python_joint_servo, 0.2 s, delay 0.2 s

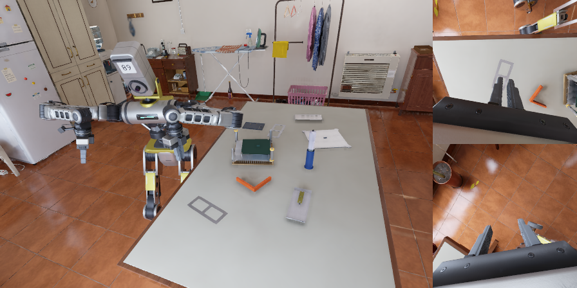R joints 121 52 -99 122 -80 104 -53, 372 -234 275, 15 -26 -95, -86 -50 0, 56. L joints 97 57 -72 116 -75 109 -58, 369 232 272, 0 0 -100, -87 50 0, 11. Torso joints 357. Base. Camera 1241 563 873, -84 -16 -52, -13 99 -9
right.servo_j([2.110, 0.901, -1.730, 2.131, -1.390, 1.813, -0.918])
right.gripper.move(0.056)
left.servo_j([1.699, 0.990, -1.260, 2.018, -1.316, 1.909, -1.014])
left.gripper.move(0.011)
torso.move(0.357)
base.move(0.000, 0.000, 0.000)

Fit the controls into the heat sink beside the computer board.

right.servo_j([2.117, 0.899, -1.725, 2.125, -1.382, 1.819, -0.921])
left.servo_j([1.766, 1.054, -1.357, 2.030, -1.336, 1.892, -0.938])
left.gripper.move(0.016)
torso.move(0.353)
